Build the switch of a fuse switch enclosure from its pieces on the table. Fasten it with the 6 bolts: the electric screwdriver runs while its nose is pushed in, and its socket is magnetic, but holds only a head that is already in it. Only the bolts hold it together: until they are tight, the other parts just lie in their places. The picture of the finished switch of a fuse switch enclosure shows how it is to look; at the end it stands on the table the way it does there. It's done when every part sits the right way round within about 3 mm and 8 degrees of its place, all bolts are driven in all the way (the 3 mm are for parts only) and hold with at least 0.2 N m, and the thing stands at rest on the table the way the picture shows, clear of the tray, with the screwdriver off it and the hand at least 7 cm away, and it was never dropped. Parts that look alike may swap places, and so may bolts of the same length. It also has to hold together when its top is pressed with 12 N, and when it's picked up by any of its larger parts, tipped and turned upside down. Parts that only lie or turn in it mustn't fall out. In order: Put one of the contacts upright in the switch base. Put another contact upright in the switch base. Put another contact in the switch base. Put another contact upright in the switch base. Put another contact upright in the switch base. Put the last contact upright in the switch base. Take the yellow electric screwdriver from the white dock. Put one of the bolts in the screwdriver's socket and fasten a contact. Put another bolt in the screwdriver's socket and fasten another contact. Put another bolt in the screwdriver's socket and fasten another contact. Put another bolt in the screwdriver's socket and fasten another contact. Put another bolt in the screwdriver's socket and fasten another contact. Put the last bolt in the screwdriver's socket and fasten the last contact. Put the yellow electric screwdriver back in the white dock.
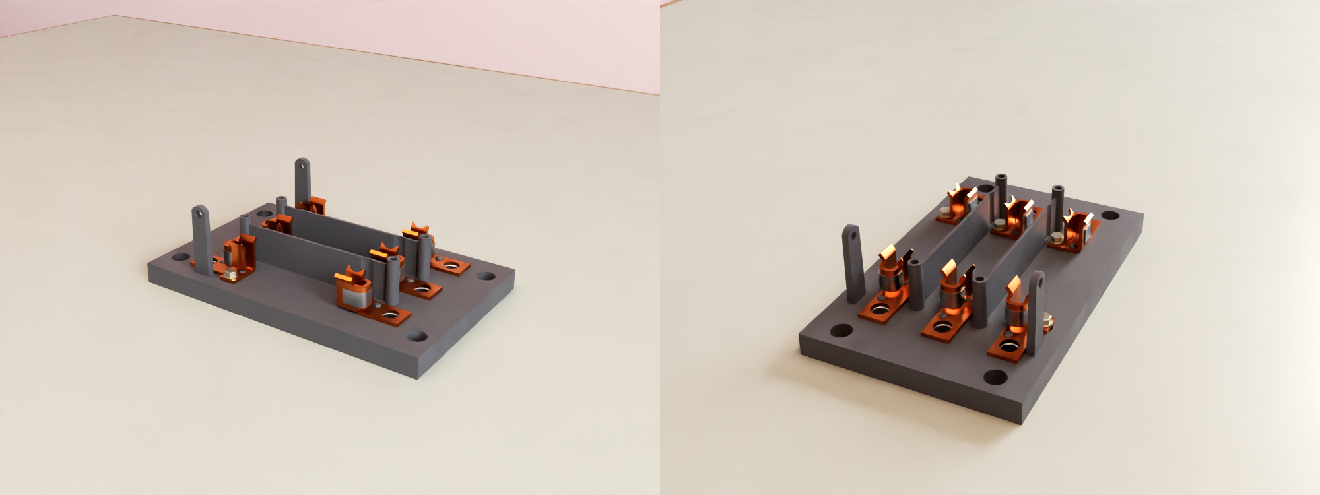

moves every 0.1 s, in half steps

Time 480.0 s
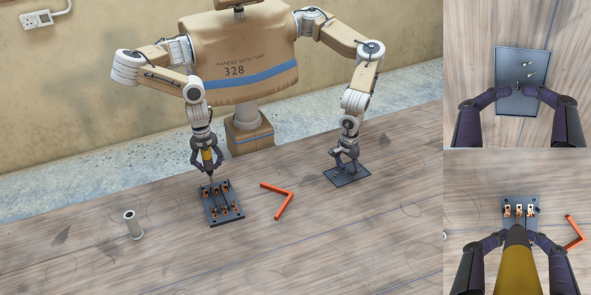C536 R465712512502600498598499519026t500478646i500521646e418613520 L589744526500600501452499588014t500515630i500485630e613651567

R503494505
hold
R502496503
hold
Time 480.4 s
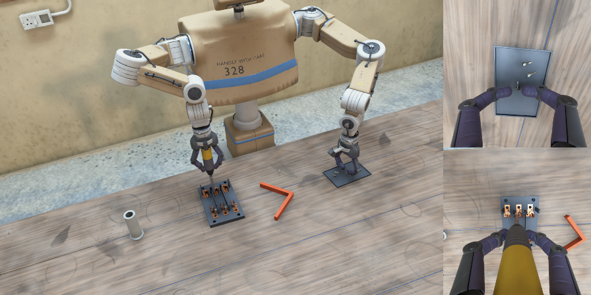C536 R465712512501600498598499519026t500478646i500521646e419613520 L589744526500600501452499588014t500515630i500485630e613651567

hold
R499496503
hold
hold
R499500503
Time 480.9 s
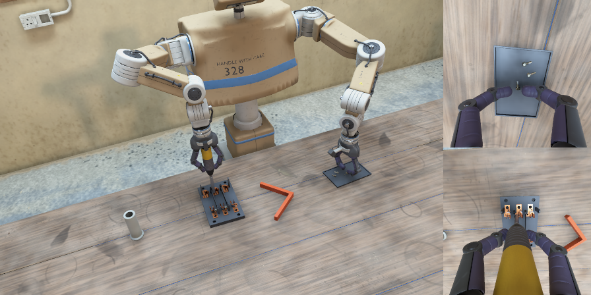C536 R465712512501600498598499519026t500478646i500521646e419613520 L589744526500600501452499588014t500515630i500485630e613651567

R499504503e507500500
R499506503 Le496494493
R499504503
R501504502
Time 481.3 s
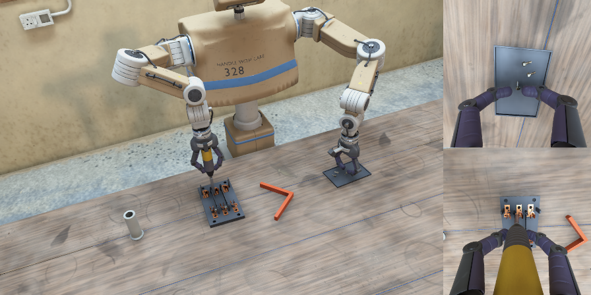C536 R465713512501600498598499519026t500478646i500521646e420613520 L589744526500600501452499588014t500515630i500485630e613650567

R501508502
hold
R501504504e499516496
R501504504
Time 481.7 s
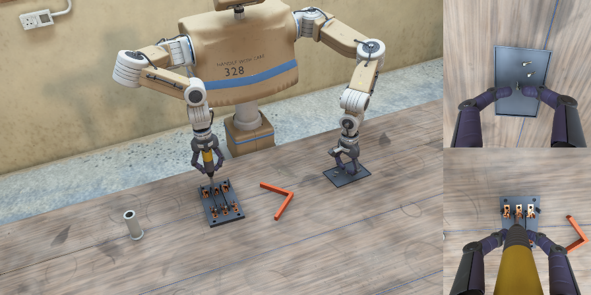C536 R465714512501600498598499519026t500478646i500520646e420615520 L589744526500600501452499588014t500515630i500485630e613650567

R499506503e497522495
hold
hold
hold
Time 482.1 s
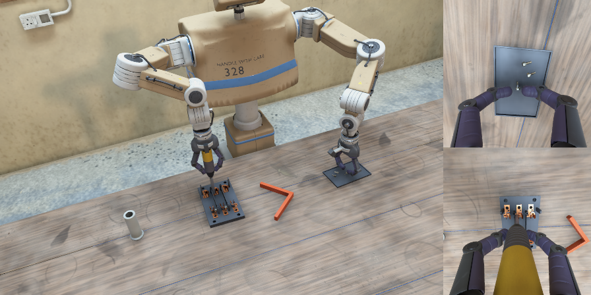C536 R465714512501600498598499519026t500478646i500520646e419616519 L589744526500600501452499588014t500515630i500485630e613650567

hold
R498506504
hold
hold
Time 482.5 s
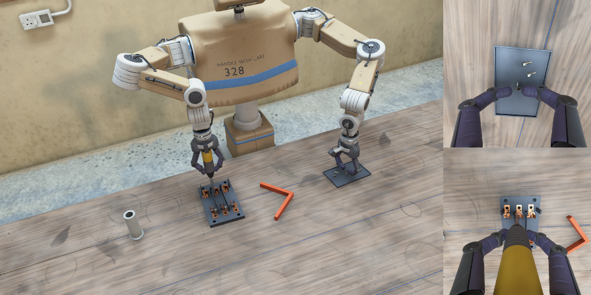C536 R465715512501600498598499519026t500478646i500520646e419617519 L589744526500600501452499588014t500515630i500485630e613650567

hold
R499506503
hold
hold
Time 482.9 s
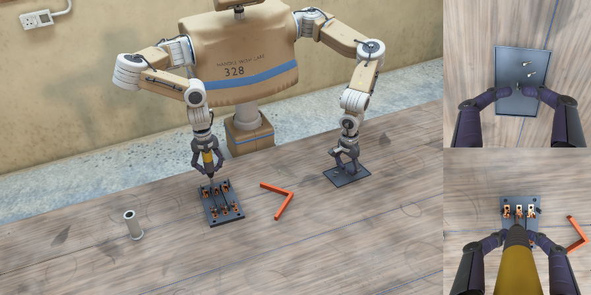C536 R465715512501600498598499519026t500478646i500520646e419617519 L589744526500600501452499588014t500515630i500485630e613650567

R501506504
hold
R499506503i500468484
hold
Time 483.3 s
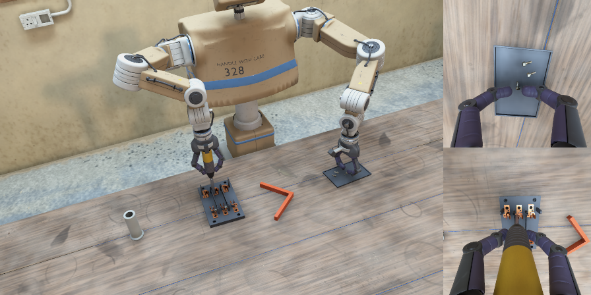C536 R465715512501600498598499520026t500478646i500520646e419617519 L589744526500600501452499588014t500515630i500485630e613650567

R499506503
hold
R499508503
hold
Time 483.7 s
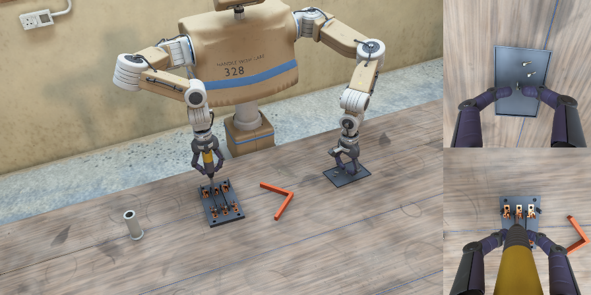C536 R465715512501600498598499520026t500478646i500520646e419617519 L589744526500600501452499588014t500515630i500485630e613650567

hold
R499508503
hold
R499508503
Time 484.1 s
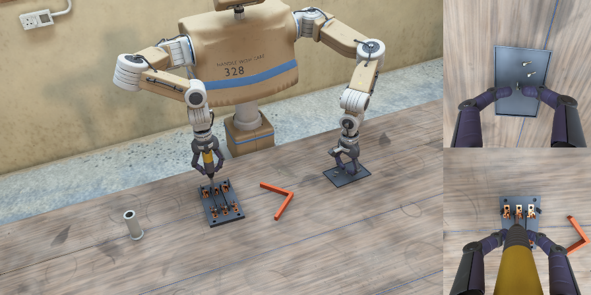C536 R466715512501600498598499520026t500478646i500520646e419617519 L589744526500600501452499588014t500515630i500485630e613650567

R499510503
hold
R499510506
hold
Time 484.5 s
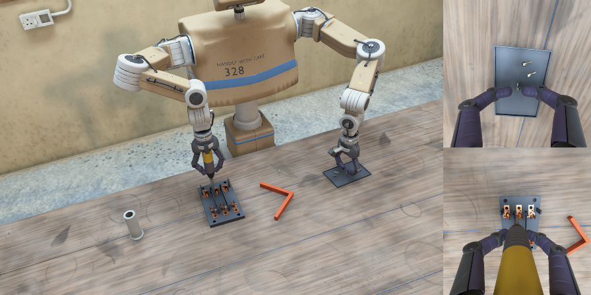C536 R466716512501600498598500520026t500478646i500520646e419617519 L589744526500600501452499588014t500515630i500485630e613650567

R499512503
R499514503
R499516503i500469486
R498518504
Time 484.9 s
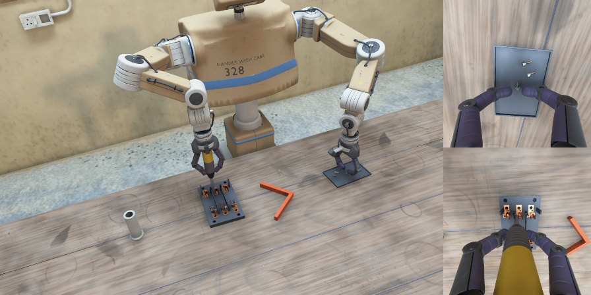C536 R466716512501600498598499520026t500478646i500520645e419618519 L589744526500600501452499588014t500515630i500485630e613650567

R498520504
hold
Rt500523491
hold
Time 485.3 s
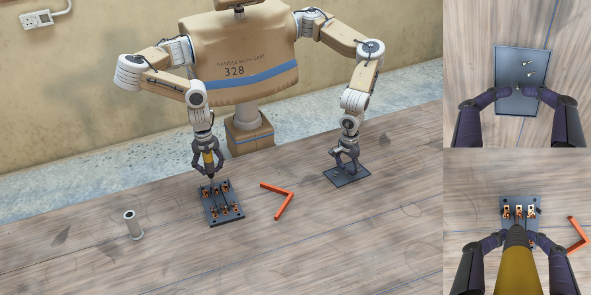C536 R466716512501600498598500520026t500478645i500520645e419618519 L589744526500600501452499588014t500515630i500485630e612650567

hold
hold
hold
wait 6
R498506504502498499500
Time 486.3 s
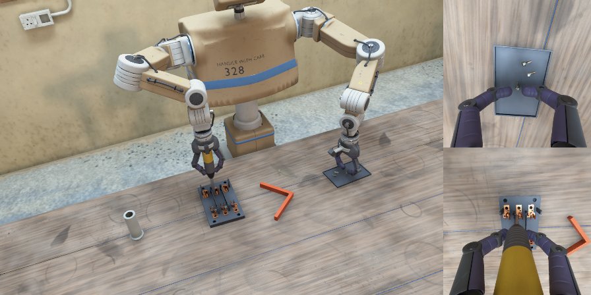C536 R466716512501600498598500520026t500478645i500520646e420618519 L589744526500600501452499588014t500515630i500485630e612650567

R499414503502478499500
R499314503499456498500e472388555
R498324508499462498500i500468485
R499420513
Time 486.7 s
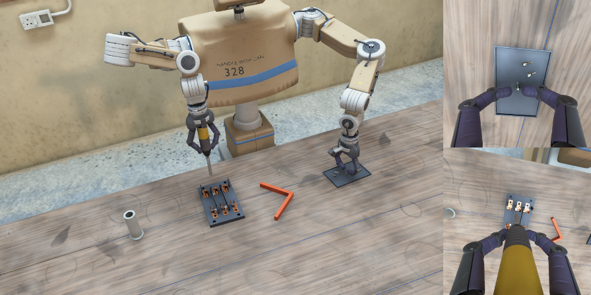C536 R465689513502600498591499540026t500478646i500521646e415602527 L589744526500600501452499588014t500515630i500485630e613650567

R501484504501496502500
hold
hold
hold
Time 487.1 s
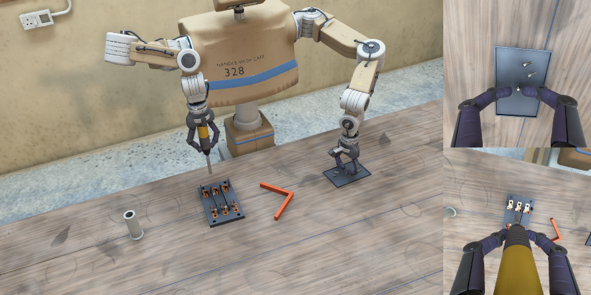C536 R466689513502600498591499541026t500478646i500521646e415601527 L589744526500600501452499588014t500515630i500485630e613650567

hold
hold
hold
hold
hold
hold
hold
hold
hold
hold
hold
hold
hold
hold
hold
hold
hold
Ri500468484
hold
hold
hold
hold
hold
hold
hold
hold
hold
hold
hold
hold
hold
hold
hold
hold
hold
hold
hold
hold
hold
hold
hold
Rt500522491
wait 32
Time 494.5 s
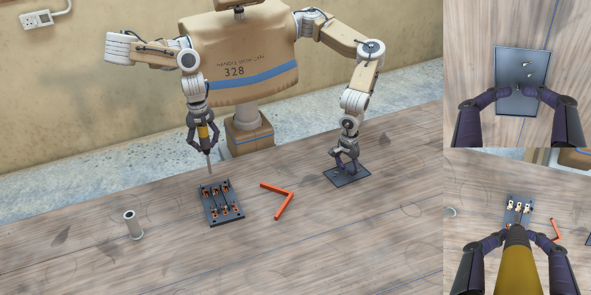C536 R466689513502600498591499541026t500478646i500521646e415601527 L589744526500600501452499588014t500515630i500485630e613650567

R503494505499502496500
R510494508501504487500
R523496513502508474500
R539498522505512461500
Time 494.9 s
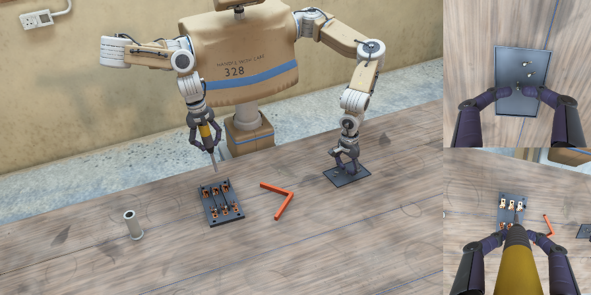C536 R469689514514599499592487537026t500478646i500521646e410604528 L589744526500600501452499588014t500515630i500485630e613650567

R548502528511522452500
R553512529519532446500
R555522528528542445500
R552530527534548450500e446580513
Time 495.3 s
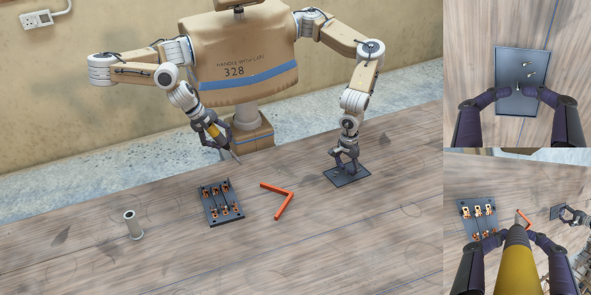C536 R481693520549587505586450510026t500478646i500521646e396617530 L589744526500600501452499588014t500515630i500485630e613650567

R548538528540552456500
R543544531544554461500
R538550535546556464500
R536556536550556466500
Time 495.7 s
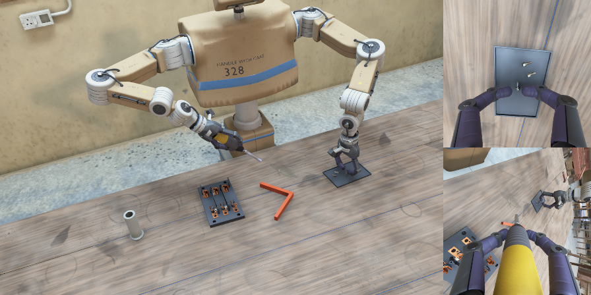C536 R491703526572569505565435462026t500478646i500521646e389633533 L589744526500600501452499588014t500515630i500485630e613650567

R537558538552556470500e496574505
R540560541554556469500
R543560546554554469500 L502498503
R544564550554552469500 L502500503500498500500
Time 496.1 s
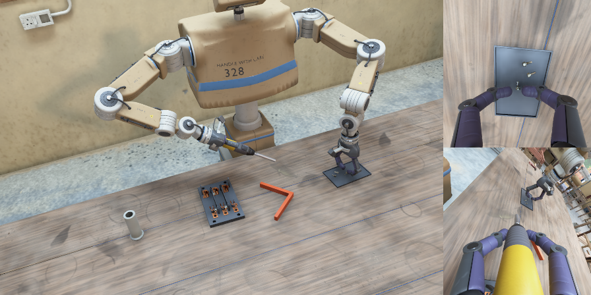C536 R500715534586551498529448420026t500478646i500521646e389650534 L589744526500600501452499588014t500515630i500485630e613650567

R543566553554552469500 L501506504
R543566553553550467500 L501510504499496498500
R540562552553546467500 L501514504
R537554548548540468500 L499516503500498500500
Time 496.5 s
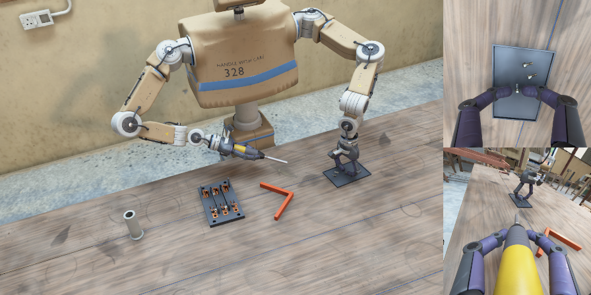C536 R508727542592536485494476403026t500478646i500521646e397675539 L589747526501600500450500587014t500515630i500485630e613652567

R530542540539530471500e545582545 L499514503
R522528529527520479500 L499508503
R512514518515512490500 L501504502
R506506508507506496500
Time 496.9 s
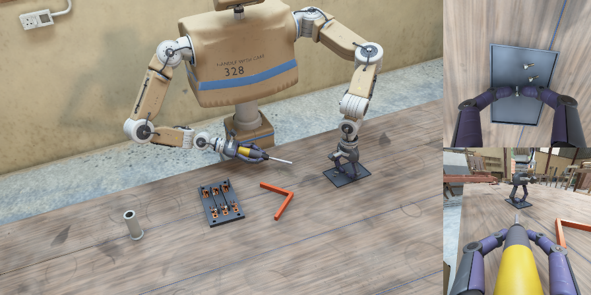C536 R512734548594526477476500403026t500478646i500521646e403687546 L589749526500600501450499587014t500515630i500485630e611653567

hold
Li500500501
Ri500467484
hold
Lt500501501i500500501
L499498503
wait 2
R499496503 Lt500499499i500502499
L499500503t500497498i500505497
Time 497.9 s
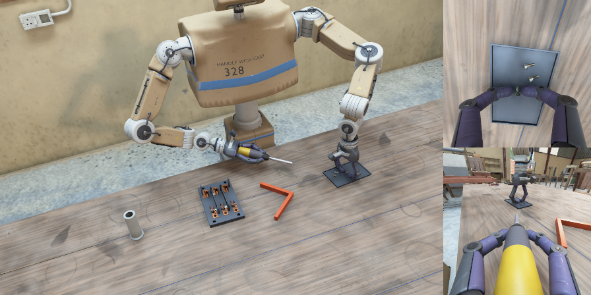C536 R512734548594526477476500403026t500478646i500521646e404688547 L589749526500600501450500587013t500515630i500485631e611653567

Lt500496498i500506497
hold
Lt500498500
Li500502500
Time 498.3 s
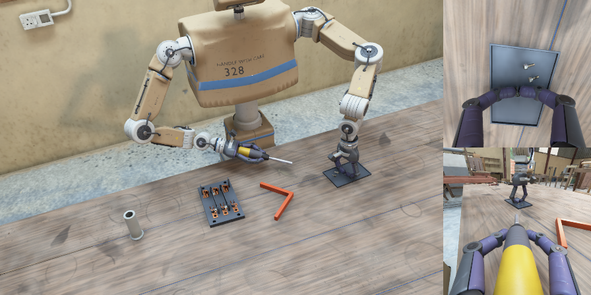C536 R512734548594526477476500403026t500478646i500521646e404688547 L589749526500600501450500587004t500511628i500491628e611653567

Lt500498500i500502500
Li500502500
Lt500498500i500502500
Lt500498500i500502500
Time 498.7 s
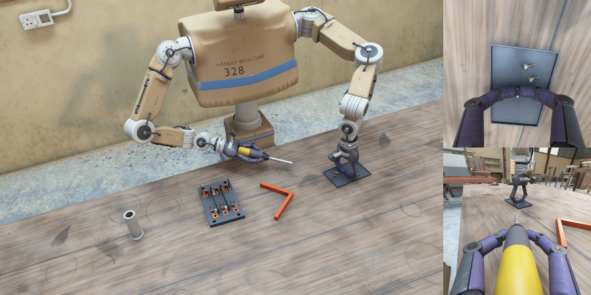C536 R512734548594526477476500403026t500478646i500521646e404688547 L589749526500600501450500587000t500510628i500493628e611653567

Li500502500
Lt500498500i500503500
Li500503499
Lt500498499
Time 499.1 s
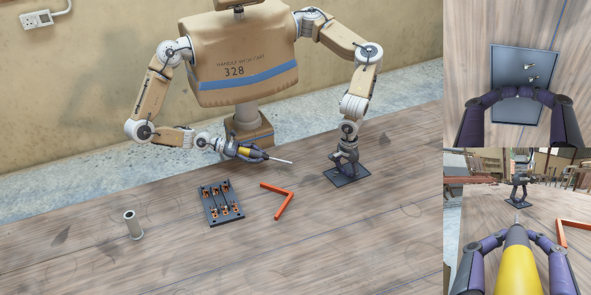C536 R512734548594526477476500403026t500478646i500521646e404688547 L589749526500600501450500587000t500509629i500493629e611653567

Lt500497499i500504498
L501496502
L501490502
L498484504500508500500
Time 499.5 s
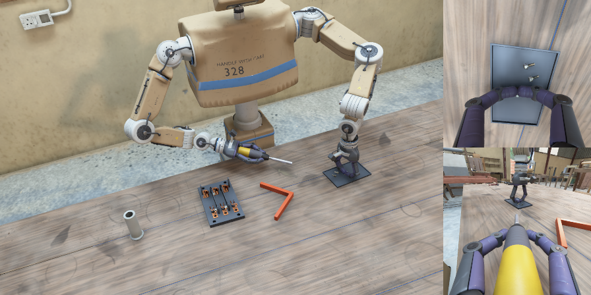C536 R512734548594526477476500403026t500478646i500521646e404688547 L589749526501600501450500587000t500508629i500493629e612653567

L492480506500522500500
L486482507500548500500i500505498
L478488510500574500500
L471496515500592500500
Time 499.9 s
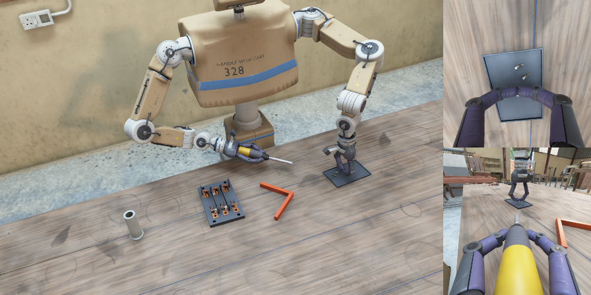C536 R512734548594526477476500403026t500478646i500521646e404688547 L587746527501600501479500598000t500508629i500493630e612650566

L467496515500604500500e484480487
L467496515500604500500
L466498514501604502500
L466498514501606502500
